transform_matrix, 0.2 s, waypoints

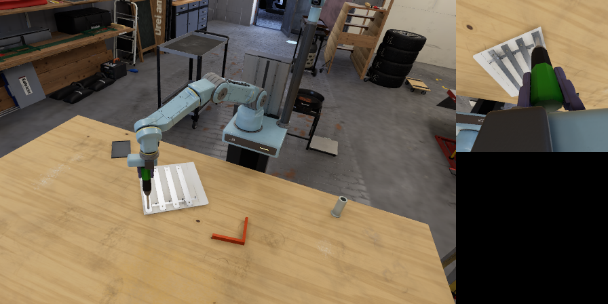R 717 -214 965, 1 1 -100, 51 -86 0, 33. Base. Camera 1406 257 1691, -79 -20 -58, -33 93 12
matrix: 0.858 0.513 0.008 0.717 0.513 -0.858 0.007 -0.214 0.010 -0.001 -1.000 0.965; gripper: 0.033
base: 0.000 0.000 0.000

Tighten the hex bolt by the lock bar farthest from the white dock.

matrix: 0.858 0.513 0.009 0.717 0.513 -0.858 0.004 -0.213 0.010 0.001 -1.000 0.965; gripper: 0.000
